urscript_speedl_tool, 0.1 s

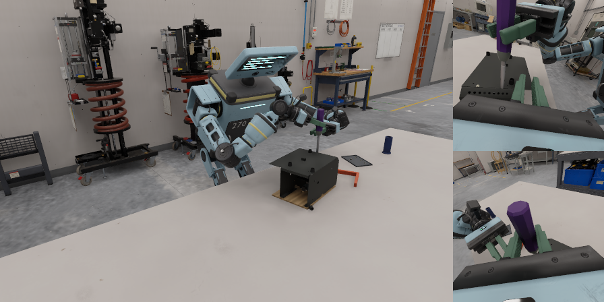R 414 335 1213, 93 37 -4, -4 0 -100, 27. L 409 400 1289, -82 14 -56, -57 -1 82, 14. Base. Camera 624, -1 35 94, 100 4 0

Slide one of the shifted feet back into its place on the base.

speedl(in_tool([0.016, 0.001, -0.010, 0.00, 0.00, 0.00]), a=5) # right
rq_move(255) # right
speedl(in_tool([0.000, 0.000, 0.000, 0.00, 0.00, 0.00]), a=5) # left
rq_move(222) # left
set_base([0.000, 0.000, 0.00])
